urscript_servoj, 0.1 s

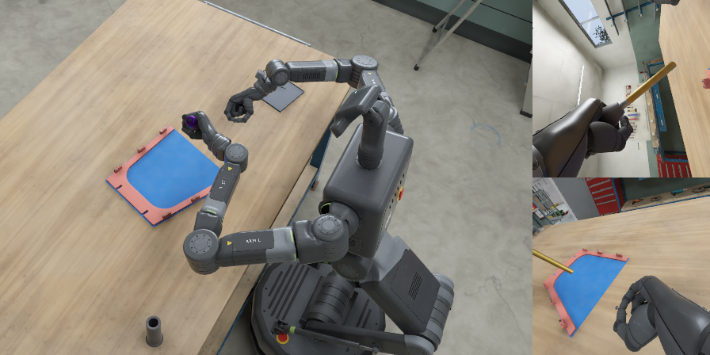R joints 66 61 -60 106 89 -50 56, 510 -162 92, -21 73 -65, 96 5 -27, 0, tips 19 41 104, 19 54 106, 6 45 62, -10 43 56, -22 42 51. L joints 84 33 -81 117 -9 -67 23, 611 53 237, 91 29 -28, -39 83 -40, 0, tips 36 -63 103, 20 -35 71, 6 -34 71, -9 -30 67, -21 -29 65. Torso joints 190. Base. Camera 1 1078 1631, 17 -57 -80, -89 -43 12
servoj([1.1458, 1.0585, -1.0416, 1.8587, 1.5603, -0.8672, 0.9744]) # right
rq_move(255) # right
set_thumb([0.019, 0.041, 0.104]) # right
set_index([0.019, 0.054, 0.106]) # right
set_middle([0.006, 0.045, 0.062]) # right
set_ring([-0.010, 0.043, 0.056]) # right
set_little([-0.022, 0.042, 0.051]) # right
servoj([1.4731, 0.5807, -1.4161, 2.0381, -0.1569, -1.1654, 0.4061]) # left
rq_move(255) # left
set_thumb([0.036, -0.063, 0.103]) # left
set_index([0.020, -0.035, 0.071]) # left
set_middle([0.006, -0.034, 0.071]) # left
set_ring([-0.009, -0.030, 0.067]) # left
set_little([-0.021, -0.029, 0.065]) # left
set_torso([0.190])
set_base([0.000, 0.000, 0.0000])

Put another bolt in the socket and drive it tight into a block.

servoj([1.1570, 0.9244, -1.0424, 1.7357, 1.7387, -0.8700, 0.7671]) # right
set_thumb([0.021, 0.054, 0.095]) # right
set_index([0.022, 0.042, 0.098]) # right
set_little([-0.021, 0.042, 0.051]) # right
servoj([1.4031, 0.6067, -1.3835, 2.1645, -0.2198, -1.2901, 0.4844]) # left
set_thumb([0.034, -0.065, 0.102]) # left
set_index([0.021, -0.044, 0.058]) # left
set_middle([0.005, -0.044, 0.058]) # left
set_ring([-0.010, -0.041, 0.052]) # left
set_little([-0.020, -0.039, 0.047]) # left
set_base([0.000, 0.000, -0.0002])
